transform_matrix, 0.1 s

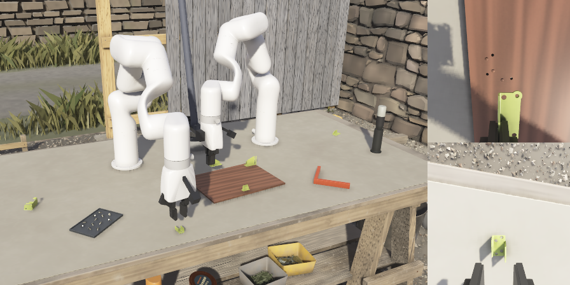R 622 -319 73, 0 0 -100, 17 -99 0, 26. L 315 -70 82, 0 0 -100, 100 8 0, 1. Camera 1772 -748 765, -84 40 -36, 43 91 1
right matrix: 0.985 0.172 -0.003 0.622 0.172 -0.985 0.004 -0.319 -0.002 -0.004 -1.000 0.073; gripper: 0.026
left matrix: -0.079 0.997 -0.001 0.315 0.997 0.079 0.001 -0.070 0.001 -0.001 -1.000 0.082; gripper: 0.001

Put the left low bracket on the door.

right matrix: 0.985 0.172 -0.003 0.622 0.172 -0.985 0.004 -0.318 -0.002 -0.005 -1.000 0.073
left matrix: -0.079 0.997 -0.001 0.315 0.997 0.079 0.001 -0.070 0.001 -0.001 -1.000 0.076; gripper: 0.000
